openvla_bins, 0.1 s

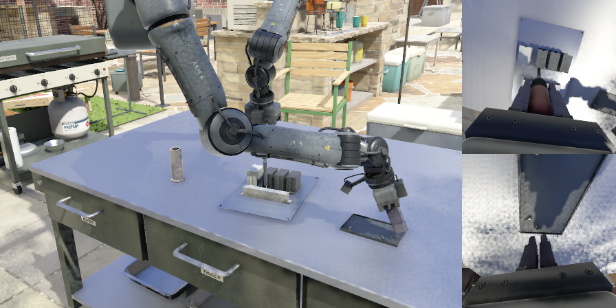R 417 177 1074, 43 88 21, 29 -35 89, 10. L 98 -34 1287, 8 89 45, 90 13 -41, 34. Base. Camera 601, -3 -93 -36

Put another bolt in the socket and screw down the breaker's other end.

128 128 128 128 128 128 27 128 128 129 128 128 128 27 128 128 128
